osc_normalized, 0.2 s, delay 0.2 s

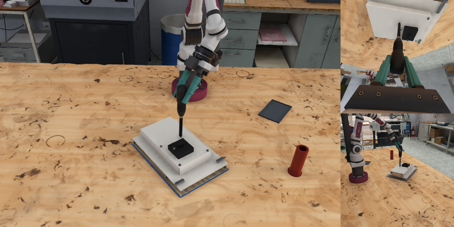R 409 -41 242, 37 -44 -82, 76 64 0, 36. Camera 1276 -46 815, -80 -3 -60, -4 100 0

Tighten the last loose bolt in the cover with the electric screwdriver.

[-0.003, -0.001, -0.004, 0.000, 0.000, 0.000, 0.34]
